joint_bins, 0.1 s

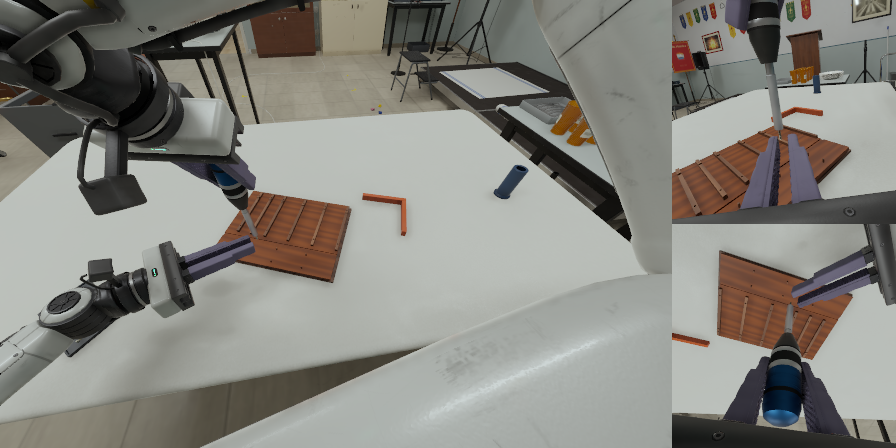R joints 125 -2 -103 90 -83 88 -69, 475 31 254, 47 -20 -86, 39 92 1, 37. L joints 29 55 -52 105 144 -34 88, 455 59 105, 26 -96 -13, -96 -27 1, 12. Torso joints 288. Base. Head -20 50. Camera 143 -26 492, 60 -22 -77, -34 -94 0

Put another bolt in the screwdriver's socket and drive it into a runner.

123 128 126 122 122 121 113 55 134 140 124 132 124 126 140 23 128 128 128 128 128 128
